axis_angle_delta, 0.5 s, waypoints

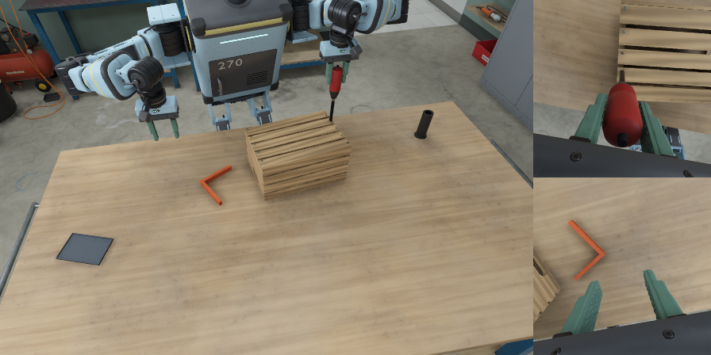R 428 -330 266, -1 0 -100, -15 -99 0, 52. L 423 230 332, 0 -1 -100, -16 -99 1, 37. Base. Camera 1310 -250 931, -66 17 -73, 30 95 -4

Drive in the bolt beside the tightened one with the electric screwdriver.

right position: 0.0 0.0 0.0; rotation: -0.12 -0.87 -0.47 0.1
left position: 0.1 0.1 -0.3; rotation: 0.85 -0.51 0.15 0.4; gripper: 2.7
base: 0.0 0.0 0.0
